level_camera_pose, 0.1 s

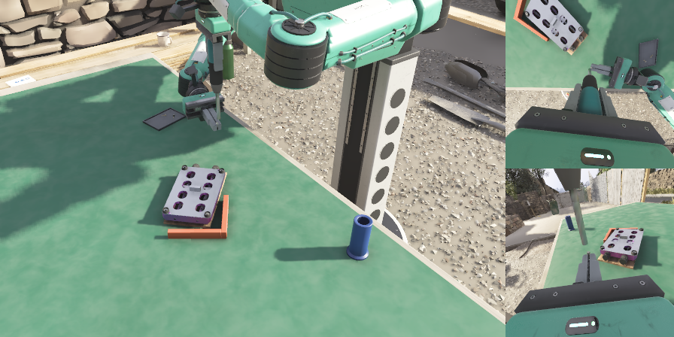R -99 676 1113, 42 16 -89, -91 0 -42, 2. L -93 486 1099, 1 100 0, -43 0 90, 34. Base. Camera 1527, 0 59 80, 100 0 0
R475669528542516411409500458002 L477622525501600500457500590034 B500500500

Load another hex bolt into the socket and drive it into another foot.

R476668529542516411409500458000 L477621525501600500457500590024
